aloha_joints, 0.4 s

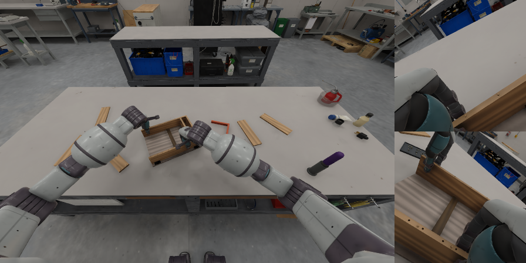R joints 52 24 -55 112 19 -77 36, 617 63 61, 0 1 -100, 90 43 1, 5, tips 21 45 153, 29 69 155, 5 70 154. L joints 48 44 -38 103 18 -80 62, 730 321 61, 0 1 -100, -91 -42 -1, 5, tips 22 -44 153, 31 -69 155, 6 -69 154. Torso joints 500. Base. Head 0 50. Camera 180 0 703, 64 0 -77, 0 -100 0
[0.842, 0.769, -0.663, 1.803, 0.315, -1.398, 1.082, 0.04, 0.022, -0.044, 0.153, 0.031, -0.069, 0.155, 0.006, -0.069, 0.154, 0.903, 0.418, -0.966, 1.950, 0.330, -1.337, 0.635, 0.04, 0.021, 0.045, 0.153, 0.029, 0.069, 0.155, 0.005, 0.070, 0.154, 0.500, 0.000, 0.000, 0.000, -0.001, 0.874]

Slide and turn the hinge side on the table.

[0.851, 0.858, -0.685, 1.784, 0.478, -1.180, 0.849, 0.00, 0.024, -0.060, 0.148, 0.030, -0.056, 0.150, 0.006, -0.065, 0.152, 0.822, 0.274, -1.029, 2.013, 0.037, -1.585, 0.907, 0.00, 0.024, 0.061, 0.147, 0.029, 0.056, 0.150, 0.006, 0.066, 0.153, 0.500, 0.000, 0.000, -0.001, -0.001, 0.874]
